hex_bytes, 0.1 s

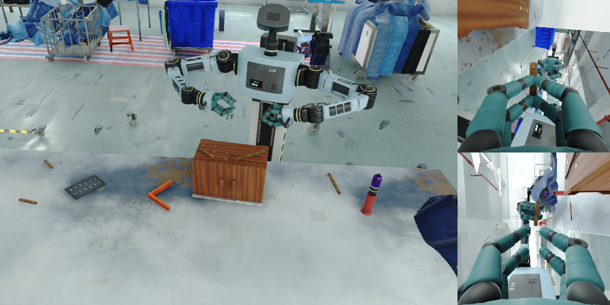R 47 756 1509, 93 2 -36, -2 100 2, 16, tips 19 -16 131, 19 16 131, -19 16 131, -19 -16 131. L 198 765 1435, -90 28 35, -30 -95 0, 0, tips 19 5 129, 19 -6 129, -19 -6 129, -19 4 129. Base. Camera 1832, 3 56 83, 100 -5 0

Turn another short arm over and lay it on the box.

7FB80284580C8017FEDB38008008008008008008008008008008008007E182887978C7F382EFFF800800800800800800800800800800800800800800800
